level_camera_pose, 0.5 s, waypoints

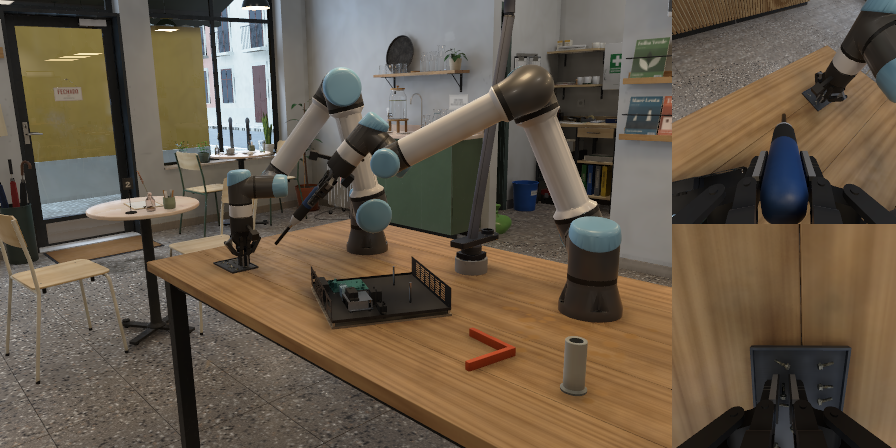R -325 539 1874, -1 100 0, -81 0 -59, 9. L -72 304 1694, -65 76 12, 2 -14 99, 32. Camera 567, -1 22 97, 100 3 0
R419635718499600500419500441009 L482576673435576512502486599032

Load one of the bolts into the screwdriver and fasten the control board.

R419635718500600500419500441000 L482576673436576511501486599000
